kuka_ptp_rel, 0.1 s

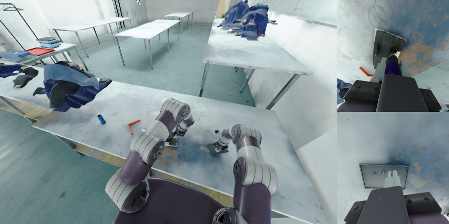R joints 4 67 20 62 0 31 134, 537 -223 37, 0 0 -100, -67 74 0, 2. L joints -18 52 12 85 -32 38 -24, 503 120 150, 6 33 -94, -93 -32 -17, 37. Torso joints 776. Base. Camera 21 24 894, 67 22 -71, 31 -95 0

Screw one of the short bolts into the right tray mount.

R: PTP_REL {A1 -0.01, A2 -0.04, A3 0.03, A4 0.05, A5 -0.01, A6 -0.04, A7 0.01}
R: GRIP(0.0)
L: PTP_REL {A1 -1.37, A2 1.19, A3 -0.16, A4 -1.38, A5 -1.27, A6 2.27, A7 2.22}
L: GRIP(0.0)
